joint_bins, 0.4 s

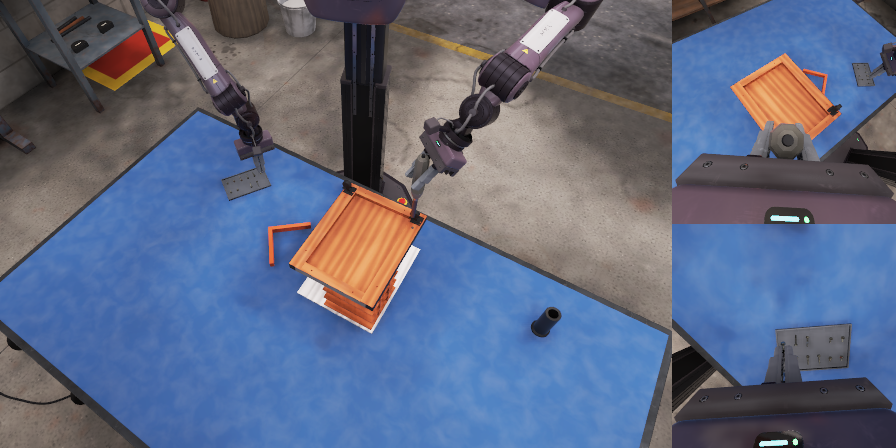R joints 58 55 -118 99 -32 -24 -93, 320 -259 82, 6 5 -100, 61 -79 -1, 2. L joints 61 71 -68 104 -56 8 60, 518 236 375, 29 -51 -81, -87 -50 0, 29. Torso joints 938. Base. Camera 1208 247 1186, -54 -16 -83, -23 97 -4

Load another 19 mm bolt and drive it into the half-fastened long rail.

123 153 128 148 209 141 81 10 147 96 127 137 112 110 161 0 127 128 128 128
